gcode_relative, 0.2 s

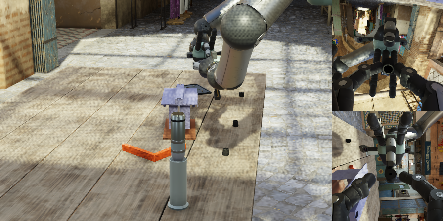R 410 -112 200, -25 97 -1, 0 1 100, 34, tips 0 -27 145, 23 102 129, 0 24 146, -23 103 129. L 400 -73 205, 26 -97 -4, 96 26 -4, 12, tips 0 17 144, 23 -77 145, 0 -13 145, -23 -77 145. Camera 193 1647 568, 19 -94 -29, -98 -20 -1

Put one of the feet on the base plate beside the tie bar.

T1 G91 G1 X10.6 Y-14.6 Z-0.5 A-2.7 B-2.1 C0.5 S33.8
T2 G91 G1 X8.7 Y16.2 Z24.0 A4.3 B9.0 C0.9 S0.0
